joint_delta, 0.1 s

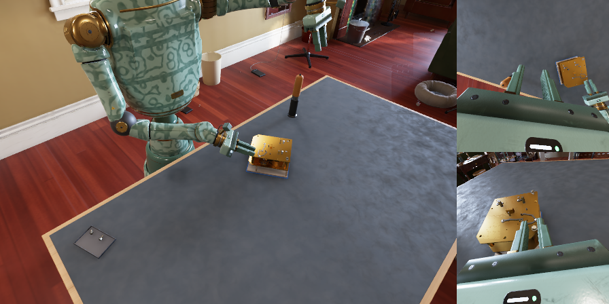R joints 22 5 -59 77 -26 -24 -121, 476 104 108, 74 58 -34, 63 -78 2, 18. L joints 89 70 -66 101 118 -122 74, 485 438 442, 30 14 -94, 10 -99 -12, 33. Torso joints 417. Base. Camera 1026 -527 866, -54 50 -68, 68 74 0

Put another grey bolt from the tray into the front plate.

R510519483544545460495500 L500500500500500500501500
